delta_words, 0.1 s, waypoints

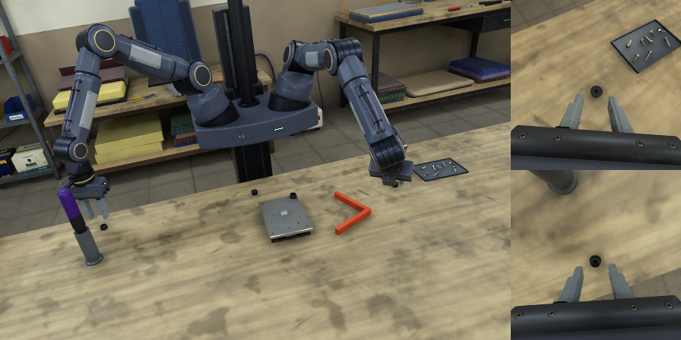R -558 634 926, 1 100 0, -99 1 11, 38. L 340 644 971, 30 75 59, 89 0 -45, 36. Base. Camera 688, -6 50 86, 99 12 0

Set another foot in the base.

R right 1 down 25 tipaway 0 close 6 L right 0 B500500500
